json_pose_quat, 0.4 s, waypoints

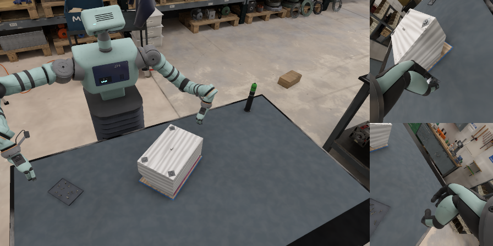R 540 -444 272, 0 0 -100, 94 34 0, 12, tips 14 23 91, 14 57 91, 6 37 62. L 391 414 129, -14 18 -97, -60 77 23, 0, tips 14 -35 103, 14 -46 104, 6 -38 53. Base. Camera 1308 -183 1151, -64 34 -69, 43 90 5
{"right": {"position": [0.540, -0.444, 0.272], "rotation": [0.000, -0.575, -0.818, 0.002], "gripper": 0.012, "thumb": [0.014, 0.023, 0.091], "index": [0.014, 0.057, 0.091], "middle": [0.006, 0.037, 0.062]}, "left": {"position": [0.391, 0.414, 0.129], "rotation": [0.036, 0.321, -0.940, -0.108], "gripper": 0.000, "thumb": [0.014, -0.035, 0.103], "index": [0.014, -0.046, 0.104], "middle": [0.006, -0.038, 0.053]}, "base": [0.000, 0.000, 0.000]}

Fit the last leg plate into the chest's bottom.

{"right": {"position": [0.541, -0.444, 0.272]}, "left": {"position": [0.408, 0.398, 0.150], "rotation": [0.011, 0.121, -0.988, -0.090], "thumb": [0.015, -0.043, 0.100], "index": [0.016, -0.037, 0.100], "middle": [0.006, -0.038, 0.052]}}
